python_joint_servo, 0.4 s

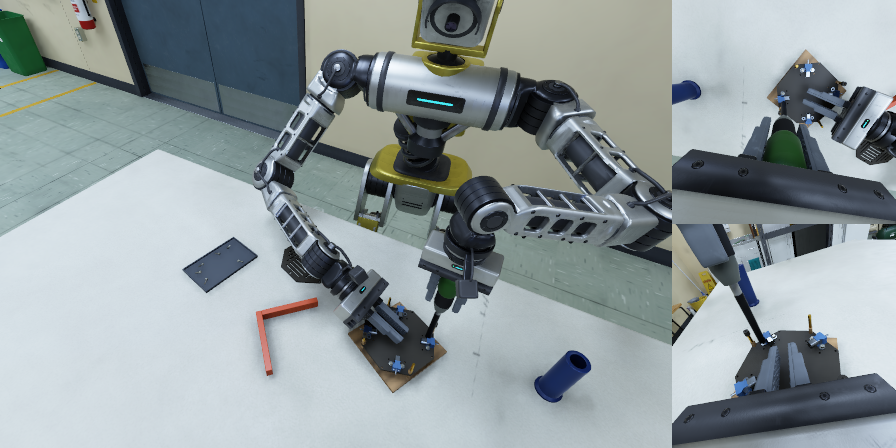R joints 34 27 -56 91 -91 33 -51, 473 45 45, 28 89 -37, 95 -30 0, 13. L joints 80 30 -75 97 -98 101 55, 454 103 159, 1 0 -100, -17 -99 0, 36. Torso joints 360. Base. Camera 856 24 658, -70 -21 -68, -32 95 4
right.servo_j([0.595, 0.475, -0.976, 1.581, -1.590, 0.573, -0.887])
right.gripper.move(0.013)
left.servo_j([1.401, 0.516, -1.301, 1.689, -1.706, 1.762, 0.966])
left.gripper.move(0.036)
torso.move(0.360)
base.move(0.000, 0.000, 0.000)

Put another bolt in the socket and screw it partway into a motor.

right.servo_j([0.660, 0.595, -0.982, 1.729, -1.679, 0.655, -0.591])
right.gripper.move(0.010)
left.servo_j([1.393, 0.516, -1.305, 1.691, -1.713, 1.754, 0.968])
left.gripper.move(0.026)
